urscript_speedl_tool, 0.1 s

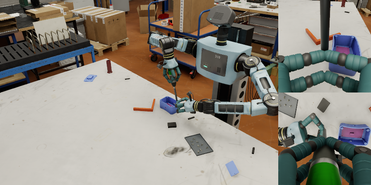R 158 664 1245, 16 98 -15, -60 22 77, 0, tips 20 -5 126, 19 9 129, -19 12 130, -19 -13 130. L 179 822 1227, -71 30 64, 67 0 74, 0, tips 19 5 109, 19 -5 109, -19 -5 109, -19 5 109. Base. Camera 929, -3 51 86, 100 6 0

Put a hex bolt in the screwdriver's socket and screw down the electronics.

speedl(in_tool([-0.007, 0.005, -0.001, -0.02, -0.03, 1.16]), a=5) # right
rq_move(255) # right
set_thumb([0.000, 0.000, 0.000]) # right
set_index([0.000, 0.000, 0.000]) # right
set_middle([0.000, 0.000, 0.000]) # right
set_ring([0.000, 0.000, 0.000]) # right
speedl(in_tool([0.000, 0.000, 0.000, 0.00, 0.00, 0.00]), a=5) # left
rq_move(255) # left
set_thumb([0.000, 0.000, 0.000]) # left
set_index([0.000, 0.000, 0.000]) # left
set_middle([0.000, 0.000, 0.000]) # left
set_ring([0.000, 0.000, 0.000]) # left
set_base([0.000, 0.000, 0.00])
